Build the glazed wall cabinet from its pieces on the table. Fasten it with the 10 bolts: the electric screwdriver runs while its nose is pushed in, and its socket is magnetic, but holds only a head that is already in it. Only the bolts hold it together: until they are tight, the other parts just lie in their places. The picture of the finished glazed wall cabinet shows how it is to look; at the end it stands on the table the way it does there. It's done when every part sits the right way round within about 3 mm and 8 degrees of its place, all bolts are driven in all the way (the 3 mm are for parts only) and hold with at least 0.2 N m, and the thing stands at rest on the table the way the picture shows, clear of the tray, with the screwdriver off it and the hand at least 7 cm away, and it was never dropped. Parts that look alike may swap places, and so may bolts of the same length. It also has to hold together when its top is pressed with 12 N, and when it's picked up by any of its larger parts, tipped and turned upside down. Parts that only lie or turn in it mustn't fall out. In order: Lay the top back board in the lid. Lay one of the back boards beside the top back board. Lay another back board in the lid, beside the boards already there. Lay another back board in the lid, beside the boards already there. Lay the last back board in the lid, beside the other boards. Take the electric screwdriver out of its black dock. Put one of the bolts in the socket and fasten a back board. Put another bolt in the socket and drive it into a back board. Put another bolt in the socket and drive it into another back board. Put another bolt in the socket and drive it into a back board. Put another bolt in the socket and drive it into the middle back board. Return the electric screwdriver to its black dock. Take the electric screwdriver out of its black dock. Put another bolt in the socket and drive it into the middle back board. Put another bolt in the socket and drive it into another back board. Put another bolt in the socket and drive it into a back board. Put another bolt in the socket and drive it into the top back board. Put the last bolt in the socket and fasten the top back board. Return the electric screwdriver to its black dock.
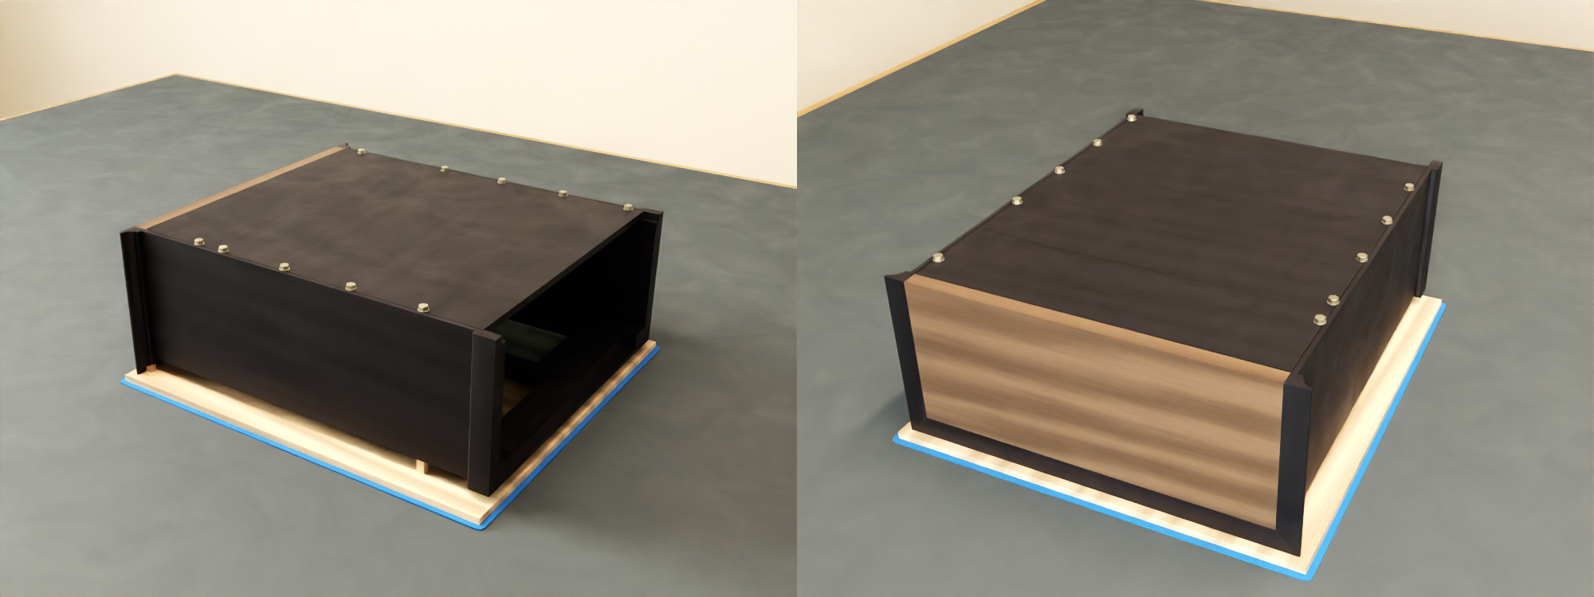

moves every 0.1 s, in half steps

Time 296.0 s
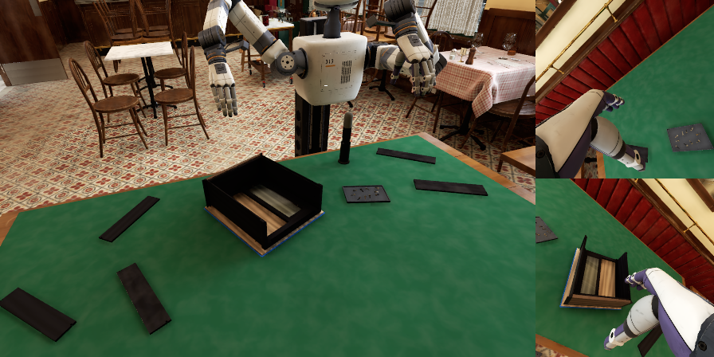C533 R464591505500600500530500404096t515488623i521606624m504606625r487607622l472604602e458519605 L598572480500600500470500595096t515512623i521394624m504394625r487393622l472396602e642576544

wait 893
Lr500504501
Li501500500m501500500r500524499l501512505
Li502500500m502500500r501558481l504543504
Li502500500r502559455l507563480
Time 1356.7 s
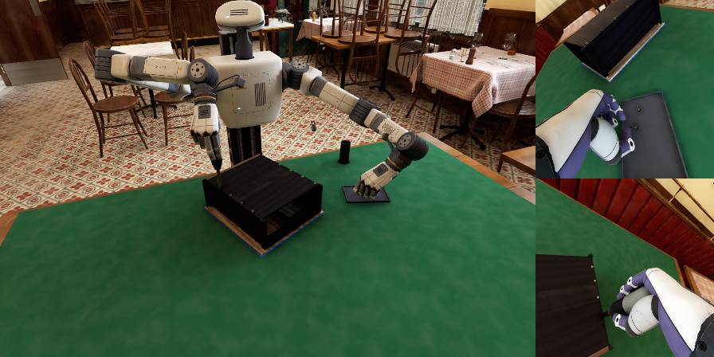C533 R458606451505600503501503400025t515524624i524561625m507565625r489544556l478541551e377556503 L579663470495599515595500530005t518467606i518438608m506456574r490460566l479461560e591619545

R500510500
hold
hold
R499500498t511531490i498491497m498483493
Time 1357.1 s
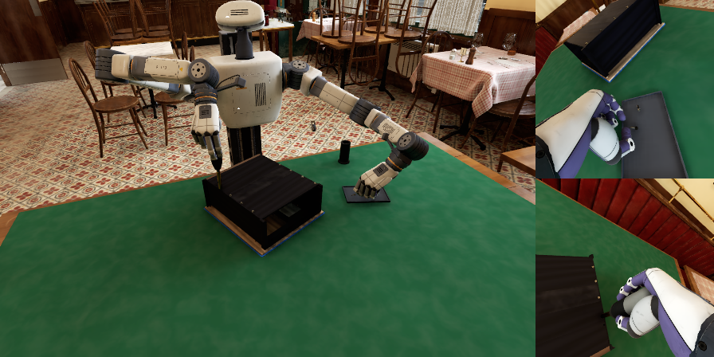C533 R459606452505600503501503400025t511523623i524560625m508566625r489544556l478541551e377556503 L579663470495599515595500531005t518467606i518438608m506456574r490460566l479461560e591619545

Rt510532489
Ri498489496
R500504500500500500500t504531489
hold
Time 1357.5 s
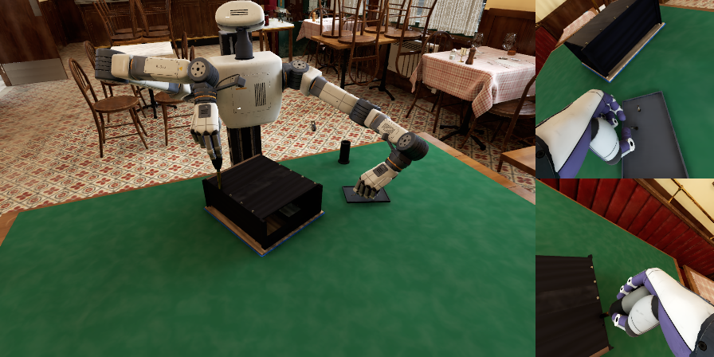C533 R459605451505600503501503400025t517524624i524561625m507565625r489544556l478541551e377555503 L578663470495599515595500530005t518467606i518438608m506456574r490460566l479461560e591619545

hold
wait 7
Rt502531489
hold
Rt502530490m498485494
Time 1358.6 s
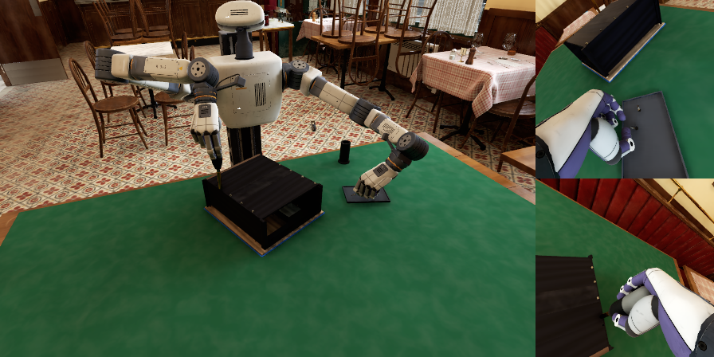C533 R459605451505600503501503400025t516524624i524561625m507565625r489544556l478541551e377555503 L579663470495599515595500530005t518467606i518438608m506456574r490460566l479461560e591619545

R500502500t502528491i498489496
R500498500t502527491i498490496m499486494
R500494500t502526492
R500490500i498491497m500487495
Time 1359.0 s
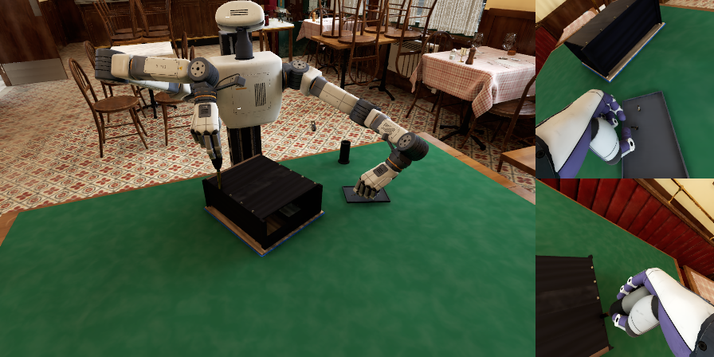C533 R459605451505600503501503400025t516523624i524561625m506565625r489544556l478541551e377555503 L579663469495599515595500530005t518467606i518438608m506456574r490460566l479461560e591619545

R500484500
R499476502t502525493
R499470502
R499474502t501524493
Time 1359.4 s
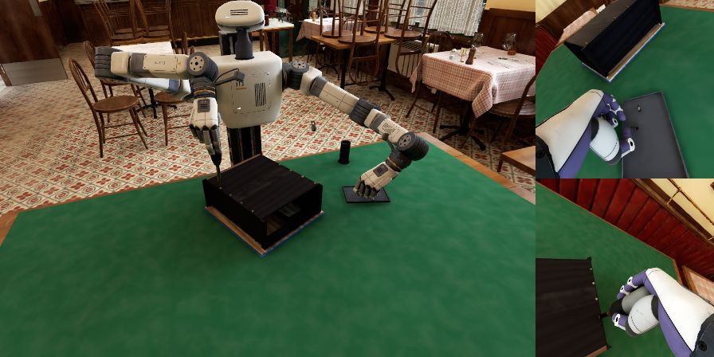C533 R458601451505600503501503400025t517524624i523562625m506565625r489544556l478541551e377555503 L579663470495599515595500530005t518467606i518438608m506456574r490460566l479461560e591619545

R500482500
hold
hold
Rt500524493
hold
